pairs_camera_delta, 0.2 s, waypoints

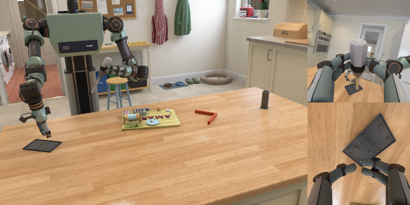R -491 151 1258, 11 87 47, -58 -33 75, 9, tips 0 -14 130, 12 13 131, -12 12 131. L -240 -175 1358, -75 -4 -66, -60 -41 69, 27, tips 0 21 144, 12 -23 146, -12 -23 146. Base. Camera 617, -4 -94 -34

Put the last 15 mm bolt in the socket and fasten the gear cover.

R: position x=+0 y=+22 z=+8 rotation rx=+0.1 ry=+0.0 rz=+0.0 grip=+1 thumb thumb_x=+0 thumb_y=-1 thumb_z=+0 index index_x=+0 index_y=+1 index_z=+0 middle middle_x=+0 middle_y=+1 middle_z=+0 | L: position x=+0 y=+22 z=+9 rotation rx=+0.0 ry=-0.1 rz=+0.0 grip=-15 thumb thumb_x=+0 thumb_y=-31 thumb_z=-15 index index_x=+0 index_y=+26 index_z=-10 middle middle_x=+0 middle_y=+26 middle_z=-10
